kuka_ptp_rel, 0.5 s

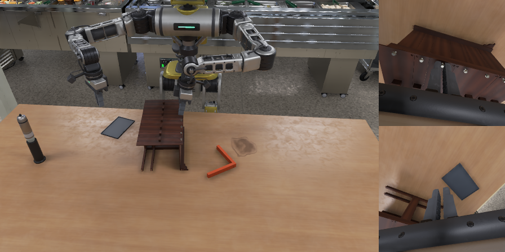R joints 73 65 -69 103 84 -97 83, 432 -331 211, 0 0 -100, -72 -69 0, 7. L joints 82 23 -89 101 83 -78 -3, 413 2 171, 3 -19 -98, 99 15 0, 6. Torso joints 427. Base. Camera 1437 143 888, -79 -8 -61, -9 100 -1

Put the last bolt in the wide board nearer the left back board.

R: GRIP(8.6)
L: GRIP(21.0)
